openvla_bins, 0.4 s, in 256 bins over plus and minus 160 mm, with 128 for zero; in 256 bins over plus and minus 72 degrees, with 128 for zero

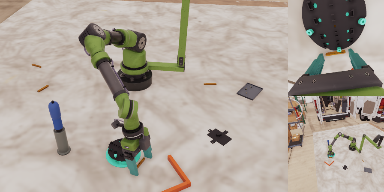R -9 227 998, 18 86 48, 53 -50 69, 79. Camera 787, 0 -81 -59

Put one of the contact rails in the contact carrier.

128 128 127 131 126 131 199
